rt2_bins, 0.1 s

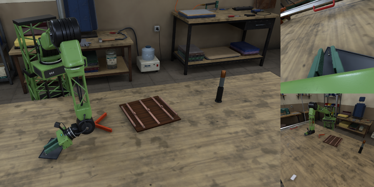R 739 -383 35, -27 -87 -40, -95 30 0, 22. Base. Camera 1717 -618 874, -64 58 -50, 68 74 -1

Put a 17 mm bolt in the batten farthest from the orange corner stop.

0 128 127 125 128 128 128 218 128 128 128
